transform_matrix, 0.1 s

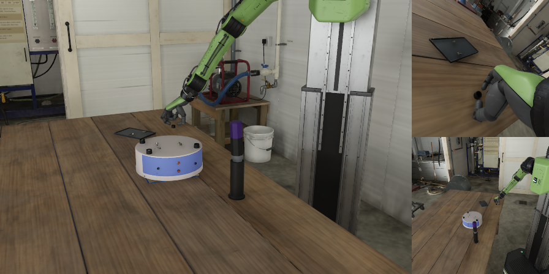R 57 -657 7, -1 1 -100, 20 -98 -1, 17, tips 17 25 106, 17 69 107, 6 43 74, -10 40 66. Base. Camera 1529 245 508, -85 -43 -31, -45 89 -1
matrix: 0.981 0.196 -0.006 0.057 0.196 -0.981 0.007 -0.657 -0.004 -0.008 -1.000 0.007; gripper: 0.017; thumb: 0.017 0.025 0.106; index: 0.017 0.069 0.107; middle: 0.006 0.043 0.074; ring: -0.010 0.040 0.066
base: 0.000 0.000 0.000

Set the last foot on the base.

matrix: 0.981 0.195 -0.005 0.060 0.195 -0.981 0.003 -0.657 -0.005 -0.004 -1.000 -0.002; thumb: 0.017 0.024 0.106; middle: 0.006 0.044 0.074
